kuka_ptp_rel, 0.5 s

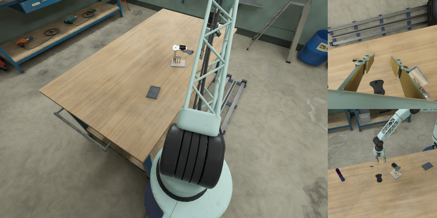R joints 73 65 63 0 51 -53, 321 -962 68, 0 0 -100, 35 94 0, 66. Torso joints 166. Base. Camera 19 149 825, 31 -49 -81, -84 -54 0

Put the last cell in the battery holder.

PTP_REL {A1 0.01, A2 0.04, A3 -0.05, A4 0.00, A5 0.03, A6 -0.01}
SET_base({forward 0.1, left -47.5, turn_left 0.00})
